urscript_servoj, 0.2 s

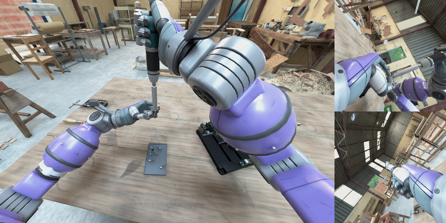R joints 87 11 -45 129 18 -55 132, 441 154 505, 1 98 18, 100 -2 6, 0, tips 64 96 79, 22 35 62, 5 32 59, -11 30 56. L joints 40 41 -14 107 139 -54 22, 431 94 277, -41 -86 30, -89 45 6, 0, tips 18 -40 106, 19 -54 107, 7 -45 63, -10 -43 57. Torso joints 389. Base. Head 10 42. Camera 182 15 515, 73 13 -67, 18 -98 0
servoj([1.5120, 0.1956, -0.7852, 2.2481, 0.3212, -0.9612, 2.2953]) # right
rq_move(255) # right
set_thumb([0.064, 0.096, 0.079]) # right
set_index([0.022, 0.035, 0.062]) # right
set_middle([0.005, 0.032, 0.059]) # right
set_ring([-0.011, 0.030, 0.056]) # right
servoj([0.6997, 0.7225, -0.2397, 1.8754, 2.4220, -0.9473, 0.3918]) # left
rq_move(255) # left
set_thumb([0.018, -0.040, 0.106]) # left
set_index([0.019, -0.054, 0.107]) # left
set_middle([0.007, -0.045, 0.063]) # left
set_ring([-0.010, -0.043, 0.057]) # left
set_torso([0.389])
set_base([0.000, 0.000, 0.0000])
set_head([0.1777, 0.7342])

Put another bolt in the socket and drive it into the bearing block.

servoj([1.5157, 0.1965, -0.7855, 2.2484, 0.3247, -0.9645, 2.2942]) # right
set_index([0.022, 0.038, 0.060]) # right
set_middle([0.005, 0.036, 0.056]) # right
set_ring([-0.011, 0.032, 0.053]) # right
servoj([0.6992, 0.7229, -0.2394, 1.8765, 2.4218, -0.9469, 0.3921]) # left
set_thumb([0.018, -0.045, 0.104]) # left
set_index([0.020, -0.051, 0.105]) # left
set_middle([0.007, -0.045, 0.064]) # left
